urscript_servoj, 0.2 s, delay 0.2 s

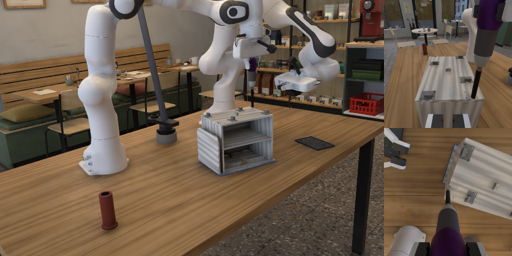R joints 44 9 11 101 -2 70 55, 416 135 1133, 0 0 -100, 1 -100 0, 36. L joints 26 16 -33 126 68 106 33, 505 210 1038, -34 -93 -16, -94 34 0, 10. Camera 1325 -1063 1343, -70 65 -30, 69 72 -6
servoj([0.7680, 0.1632, 0.1937, 1.7575, -0.0397, 1.2224, 0.9641]) # right
rq_move(139) # right
servoj([0.4459, 0.2827, -0.5840, 2.1930, 1.1933, 1.8463, 0.5846]) # left
rq_move(225) # left

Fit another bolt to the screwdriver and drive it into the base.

servoj([0.7673, 0.1603, 0.1934, 1.7694, -0.0393, 1.2115, 0.9634]) # right
rq_move(170) # right
servoj([0.4462, 0.2823, -0.5841, 2.1929, 1.1928, 1.8455, 0.5856]) # left
rq_move(224) # left
